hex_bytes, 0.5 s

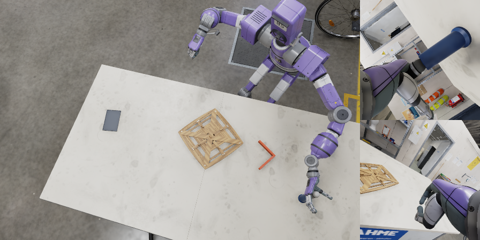R 37 1438 1047, -15 97 -21, -57 -26 -78, 0, tips 17 37 107, 18 58 108, 6 43 74, -10 41 66. L 683 1547 188, 56 5 -83, 83 -5 56, 96, tips 15 12 123, 21 -106 124, 4 -107 125, -13 -107 121. Base. Camera 1689, -3 92 40, 100 3 0

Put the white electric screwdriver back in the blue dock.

800800800800800800FFF8008008008008008008008008008008008007FE7F158F800800800000800800800800800800800800800800800800800800800
